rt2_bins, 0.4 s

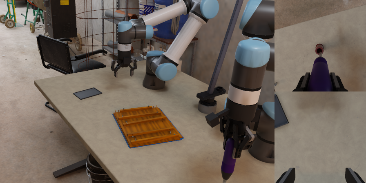R 332 -354 910, 0 0 -100, -97 26 0, 83. L 541 573 1065, 0 0 -100, -26 -97 0, 36. Camera 1157 989 1547, -51 -75 -43, -83 55 4

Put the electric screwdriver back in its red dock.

0 128 128 128 128 128 128 8 131 131 118 128 128 128 177
